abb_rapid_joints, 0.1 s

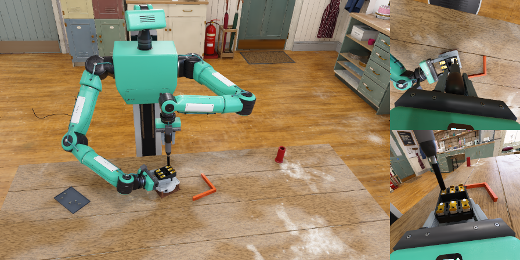R joints 42 20 -60 75 -60 72 -89, 522 56 83, -43 87 -26, 90 44 0, 66. L joints 84 31 -81 116 -92 98 -96, 483 80 264, 0 1 -100, 0 100 1, 35. Torso joints 655. Base. Camera 1636 -33 1166, -80 16 -58, 16 99 5
T_ROB_R: MoveAbsJ [42.1,20.0,-59.8,75.0,-59.7,71.6,-89.0], vmax, fine, tool0;
T_ROB_R: g_MoveTo 66.4;
T_ROB_L: MoveAbsJ [84.5,31.2,-80.6,115.9,-91.8,98.3,-95.8], vmax, fine, tool0;
T_ROB_L: g_MoveTo 34.6;
Set_torso [655.1];
Set_base [0.0,0.0,0.0];

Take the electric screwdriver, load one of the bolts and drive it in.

T_ROB_R: MoveAbsJ [41.9,20.0,-59.7,75.1,-59.7,71.5,-89.3], vmax, fine, tool0;
T_ROB_R: g_MoveTo 56.3;
T_ROB_L: MoveAbsJ [84.1,31.2,-80.9,115.8,-92.3,97.9,-95.9], vmax, fine, tool0;
T_ROB_L: g_MoveTo 24.8;
Set_base [0.0,-0.1,0.0];
